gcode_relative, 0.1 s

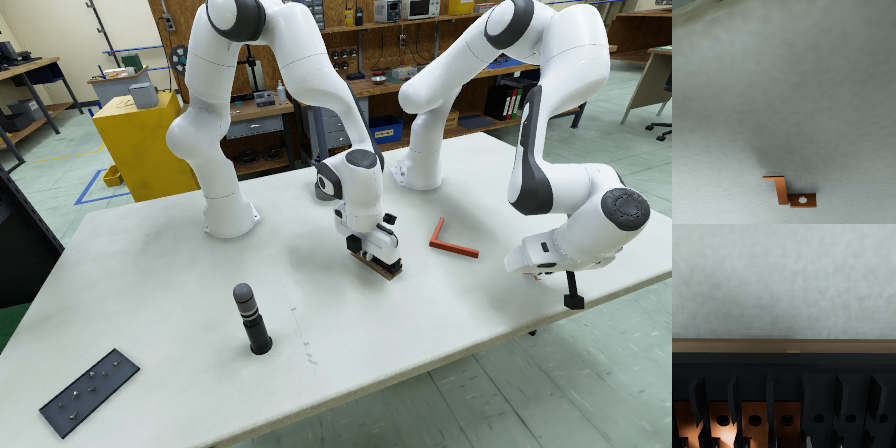R 411 -17 801, -1 3 -100, 92 39 0, 0. L 630 342 806, -38 18 -91, -34 -94 -4, 13. Camera 993 -253 1360, -78 21 -59, 31 95 -7

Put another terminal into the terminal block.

T1 G91 G1 X0.2 Y-1.3 Z1.5
T2 G91 G1 X-0.3 Y0.5 Z0.0
